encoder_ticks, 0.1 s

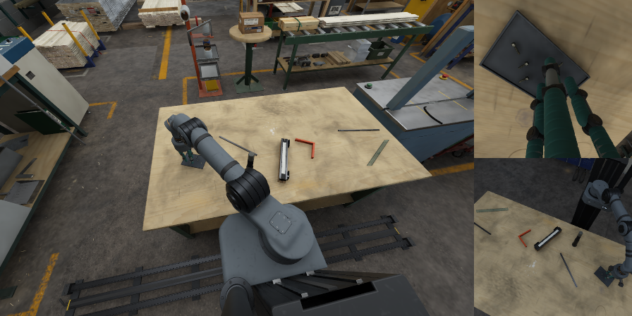R joints -36 5 80 47 -17 63 132, 613 348 34, -1 0 -100, -88 47 1, 34. Torso joints 804. Base. Camera 10 156 867, 55 -10 -83, -18 -98 0
1638,2105,2954,2578,1856,2764,3548,34,804,0,0,2048

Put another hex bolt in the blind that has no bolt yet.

1638,2105,2954,2579,1856,2763,3548,17,804,0,0,2048
